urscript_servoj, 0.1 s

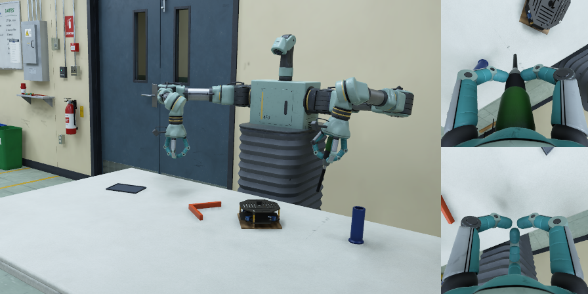R joints 91 58 -95 115 -124 103 -5, 442 -295 149, 0 1 -100, -87 -50 -1, 11, tips 0 -13 133, 12 7 132, -12 7 133. L joints 98 67 -89 93 -113 112 -100, 478 398 246, 2 -21 -98, -1 -98 21, 23, tips 0 20 131, 14 -11 131, -20 -8 132. Torso joints 345. Base. Camera 1805 904 538, -80 -57 -18, -58 81 3
servoj([1.5802, 1.0189, -1.6554, 2.0049, -2.1623, 1.7918, -0.0950]) # right
rq_move(235) # right
set_thumb([0.000, -0.013, 0.133]) # right
set_index([0.012, 0.007, 0.132]) # right
set_middle([-0.012, 0.007, 0.133]) # right
servoj([1.7168, 1.1723, -1.5453, 1.6243, -1.9670, 1.9606, -1.7476]) # left
rq_move(213) # left
set_thumb([0.000, 0.020, 0.131]) # left
set_index([0.014, -0.011, 0.131]) # left
set_middle([-0.020, -0.008, 0.132]) # left
set_torso([0.345])
set_base([0.000, 0.000, 0.0000])

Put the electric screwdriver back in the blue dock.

set_thumb([0.000, -0.013, 0.132]) # right
servoj([1.8268, 1.1774, -1.6600, 1.4819, -2.1025, 2.0700, -2.0789]) # left
rq_move(240) # left
set_thumb([0.000, 0.005, 0.120]) # left
set_index([-0.007, 0.002, 0.113]) # left
set_middle([0.005, 0.005, 0.112]) # left
set_base([0.000, 0.000, 0.0001])
